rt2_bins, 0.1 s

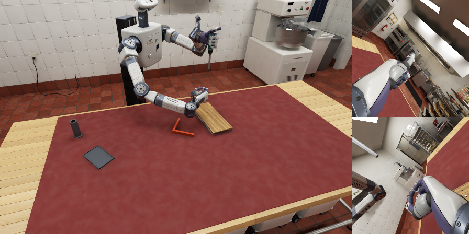R 576 -136 159, -63 77 9, 78 63 3, 0, tips 18 41 106, 19 54 107, 7 45 63, -10 43 56, -22 42 51. L 642 -198 491, 29 -96 3, -95 -29 -9, 0, tips 66 -95 79, 22 -44 76, 5 -41 75, -11 -39 74, -29 -45 76. Base. Camera 1061 -1288 833, -40 70 -59, 87 50 0

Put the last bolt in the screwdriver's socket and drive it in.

0 131 128 130 131 130 124 255 128 128 128 128 128 128 128 128 128 128 128 128 128 128 128 128 128 128 128 128 128 255 128 128 128 128 128 128 128 128 128 128 128 128 128 128 128 128 128 128
